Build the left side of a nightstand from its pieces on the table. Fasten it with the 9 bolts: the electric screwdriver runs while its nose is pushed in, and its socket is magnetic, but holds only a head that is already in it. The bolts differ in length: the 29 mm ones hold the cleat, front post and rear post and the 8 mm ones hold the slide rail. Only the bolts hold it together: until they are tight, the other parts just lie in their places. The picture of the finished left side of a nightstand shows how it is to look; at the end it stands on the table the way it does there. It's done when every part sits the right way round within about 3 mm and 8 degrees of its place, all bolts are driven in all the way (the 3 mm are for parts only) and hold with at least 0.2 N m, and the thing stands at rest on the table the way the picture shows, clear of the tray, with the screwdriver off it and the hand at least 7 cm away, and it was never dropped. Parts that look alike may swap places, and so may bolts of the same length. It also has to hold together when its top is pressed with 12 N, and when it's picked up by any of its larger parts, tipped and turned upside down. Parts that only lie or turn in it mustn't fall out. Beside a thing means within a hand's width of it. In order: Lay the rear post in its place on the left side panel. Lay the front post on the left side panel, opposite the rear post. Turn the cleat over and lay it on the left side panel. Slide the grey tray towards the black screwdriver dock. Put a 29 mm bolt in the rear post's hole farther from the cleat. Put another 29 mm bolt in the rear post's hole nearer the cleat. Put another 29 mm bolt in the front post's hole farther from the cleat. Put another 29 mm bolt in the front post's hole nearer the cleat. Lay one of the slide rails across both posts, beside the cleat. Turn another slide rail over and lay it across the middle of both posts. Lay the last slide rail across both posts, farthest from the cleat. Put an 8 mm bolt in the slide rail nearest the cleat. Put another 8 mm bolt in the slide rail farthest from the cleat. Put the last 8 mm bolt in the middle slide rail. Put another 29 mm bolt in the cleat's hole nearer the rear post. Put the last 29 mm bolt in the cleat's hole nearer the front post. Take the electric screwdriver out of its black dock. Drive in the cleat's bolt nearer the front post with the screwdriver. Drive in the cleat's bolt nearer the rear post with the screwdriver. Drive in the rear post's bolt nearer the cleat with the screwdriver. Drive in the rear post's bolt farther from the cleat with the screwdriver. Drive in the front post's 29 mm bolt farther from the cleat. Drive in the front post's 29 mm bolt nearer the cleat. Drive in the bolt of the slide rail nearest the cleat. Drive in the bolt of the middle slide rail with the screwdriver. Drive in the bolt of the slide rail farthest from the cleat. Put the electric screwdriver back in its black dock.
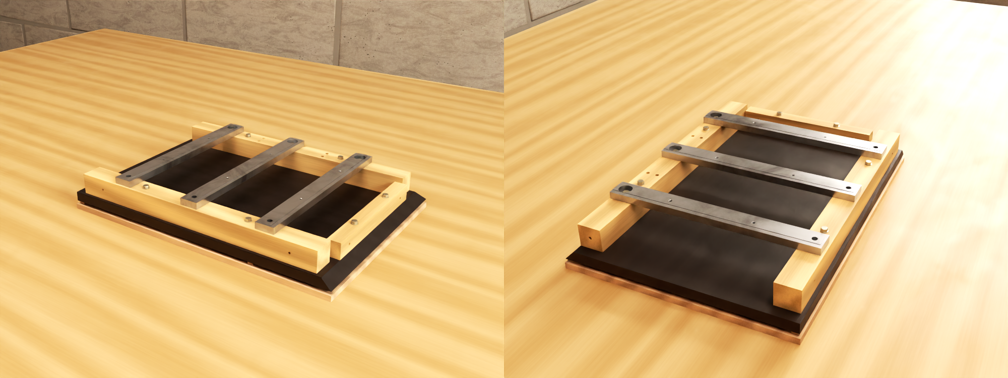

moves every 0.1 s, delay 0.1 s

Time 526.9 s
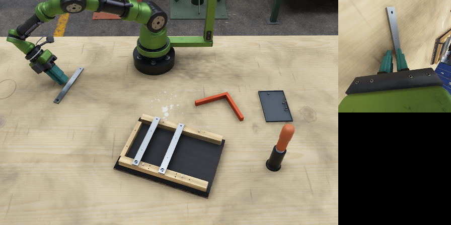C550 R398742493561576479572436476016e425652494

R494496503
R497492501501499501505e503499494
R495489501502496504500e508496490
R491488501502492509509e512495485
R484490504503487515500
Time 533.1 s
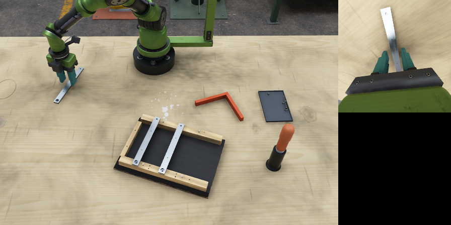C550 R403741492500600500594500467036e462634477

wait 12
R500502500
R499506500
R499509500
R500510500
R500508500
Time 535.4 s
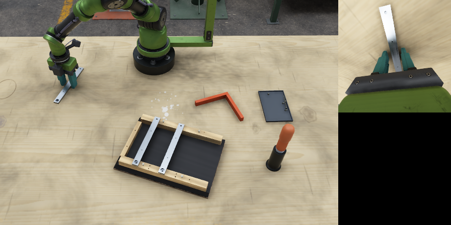C550 R403745492500600500594500467034e460636476

hold
hold
hold
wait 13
R500497500
R500493499
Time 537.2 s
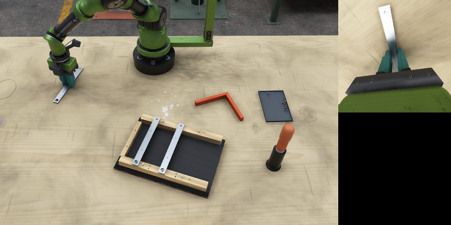C550 R403745492500600500594500467020e460636476

R502488494
R504485486
R508485477
R512488469
R514490461e525502490
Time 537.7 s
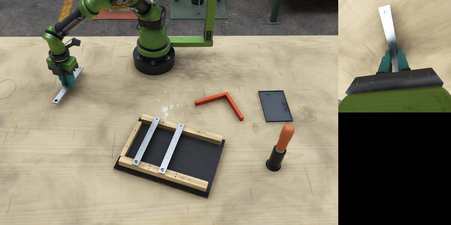C550 R406738483500600500594500467020e468634476

R514492454
R516494452
R519495452
R525495455e527505492
R531496460
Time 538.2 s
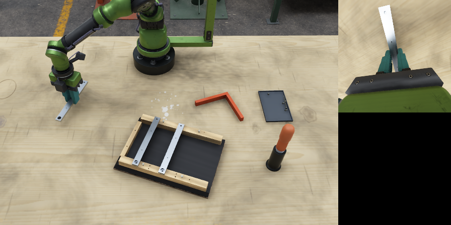C550 R416735458500600500594500467020e481636471

R535496464
R538495467
R541495468
R544495469e533503503
R546494473
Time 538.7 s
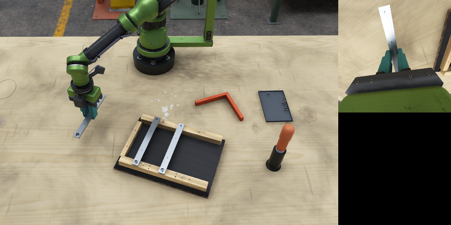C550 R438733440500600500594500467020e498637471

R547494477
R548493481
R549493484e530500514
R550493485
R551494484
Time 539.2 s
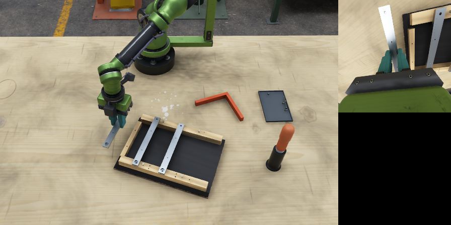C550 R461730431500600500594500467020e511637477

R549495483
R547495482e523508508
R546495480
R547496479500501500500
R547496478
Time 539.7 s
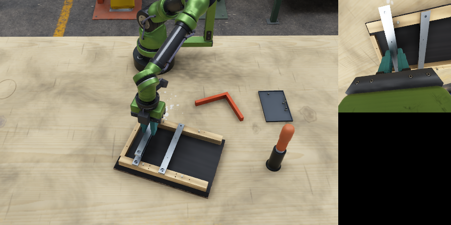C550 R487727421500600500594500467020e524640482

R547497477
R548496477e514515498
R548495477
R544495480
R536496484
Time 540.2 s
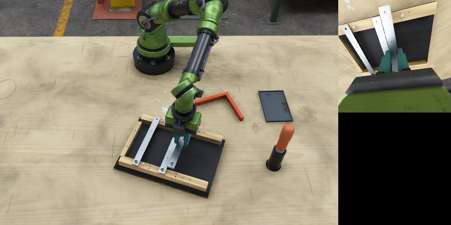C550 R514725409500600501594501466020e533649482

R525497488
R515498491
R507499494
hold
R500499500
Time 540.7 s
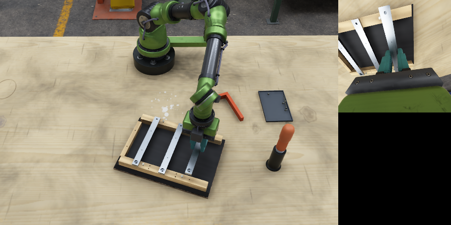C550 R522724405500600501594500466020e533652480

hold
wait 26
R500500500
R500503500
R500508500
R500513499e504509498
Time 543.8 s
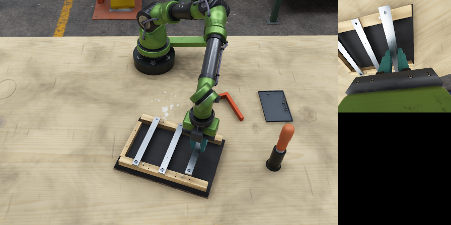C550 R522725405500600500594500466020e533652480

R501517498
R501516498
R500511498
R500506499
R500504500
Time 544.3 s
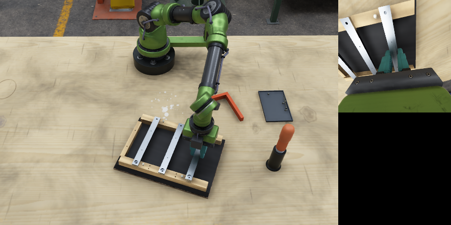C550 R522733404500600500594500466020e535657478

R500503500
R500503500
R500503500
R500502500
hold
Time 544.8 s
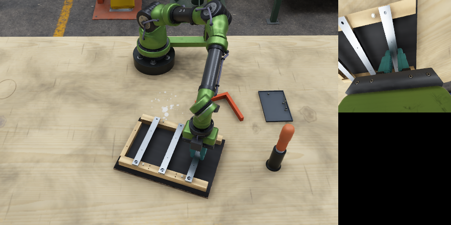C550 R522734404500600500594500466020e535657478

hold
hold
hold
R499501500
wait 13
R499500500
R500499501
R500498501
hold
R500500500
R500502500
